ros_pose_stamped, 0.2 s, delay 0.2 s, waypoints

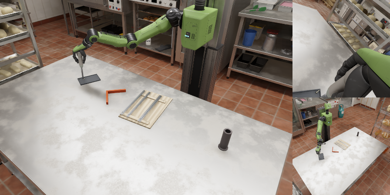R 609 -582 147, 2 -8 -100, 51 -86 8, 22, tips 16 20 124, 24 57 125, 6 57 125, -11 44 57. Base. Camera 1400 640 845, -63 -50 -59, -62 78 0
pose: {position: {x: 0.6091, y: -0.5816, z: 0.1469}, orientation: {x: 0.964, y: 0.262, z: 0.000, w: 0.043}}
gripper: {position: 0.0219}
thumb: {thumb_x: 0.0155, thumb_y: 0.0200, thumb_z: 0.1242}
index: {index_x: 0.0238, index_y: 0.0565, index_z: 0.1246}
middle: {middle_x: 0.0063, middle_y: 0.0572, middle_z: 0.1246}
ring: {ring_x: -0.0106, ring_y: 0.0441, ring_z: 0.0569}
base: {forward: 0.0000, left: 0.0000, turn_left: 0.000}

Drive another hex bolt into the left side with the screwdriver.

pose: {position: {x: 0.6055, y: -0.5730, z: 0.1493}, orientation: {x: 0.964, y: 0.262, z: -0.001, w: 0.044}}
gripper: {position: 0.0074}
thumb: {thumb_x: 0.0151, thumb_y: 0.0408, thumb_z: 0.1193}
index: {index_x: 0.0215, index_y: 0.0492, index_z: 0.1218}
middle: {middle_x: 0.0064, middle_y: 0.0509, middle_z: 0.1215}
ring: {ring_x: -0.0099, ring_y: 0.0436, ring_z: 0.0552}
